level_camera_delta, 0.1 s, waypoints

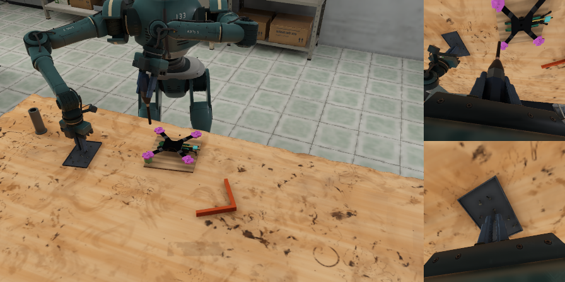R -492 871 1022, 0 100 0, 91 0 -43, 9. L -226 626 1021, -26 89 -37, 83 1 -55, 35. Base. Camera 905, 0 63 77, 100 0 0

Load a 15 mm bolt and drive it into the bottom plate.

R504505500500483500501 L500499500500501500465 B500500500
